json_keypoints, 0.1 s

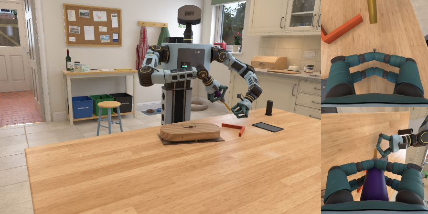R 384 79 921, -10 68 -73, 5 73 68, 0, tips 19 -8 105, 19 7 104, -19 13 108, -19 -13 108. L 369 207 787, 11 -66 -74, -99 -10 -6, 0, tips 19 4 108, 19 -5 108, -19 -5 108, -19 5 108. Base. Camera 1640 -727 1228, -92 31 -25, 32 95 2
{"right": {"points": [396.5, -2.5, 1008.1, 383.7, 71.9, 914.3, 384.7, 86.5, 927.9], "thumb": [18.7, -7.5, 104.8], "index": [18.6, 6.7, 104.1], "middle": [-18.6, 13.1, 107.5], "ring": [-18.6, -12.8, 107.9]}, "left": {"points": [355.5, 287.1, 876.0, 359.1, 206.4, 786.7, 378.9, 208.4, 788.0], "thumb": [18.6, 4.0, 108.1], "index": [18.6, -4.6, 108.3], "middle": [-18.6, -4.9, 107.8], "ring": [-18.6, 5.0, 107.8]}, "base": [0.0, 0.0, 0.000]}

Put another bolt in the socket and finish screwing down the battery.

{"right": {"points": [395.4, 0.4, 1004.0, 382.3, 75.5, 910.8, 383.3, 90.0, 924.5], "thumb": [18.6, -2.3, 100.6], "index": [18.6, -1.3, 97.1], "middle": [-18.6, -2.3, 94.7], "ring": [-18.6, 3.0, 94.9]}, "left": {"points": [346.9, 282.7, 872.2, 351.1, 198.0, 786.8, 370.8, 201.3, 786.8], "thumb": [18.6, -4.3, 101.2], "index": [18.6, 8.4, 96.2], "middle": [-18.6, 8.0, 96.9], "ring": [-18.6, -7.9, 96.9]}}
